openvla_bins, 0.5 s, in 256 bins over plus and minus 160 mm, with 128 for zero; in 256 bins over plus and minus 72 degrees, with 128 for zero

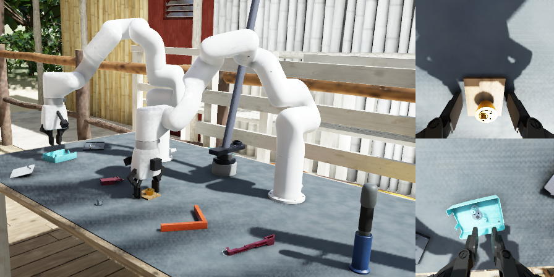R -650 3 1781, -4 97 22, -72 13 -68, 23. L -208 175 1426, -4 97 23, 63 -15 76, 73. Camera 518, 4 -97 -22

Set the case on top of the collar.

128 152 133 127 128 127 65 128 128 128 128 128 128 210
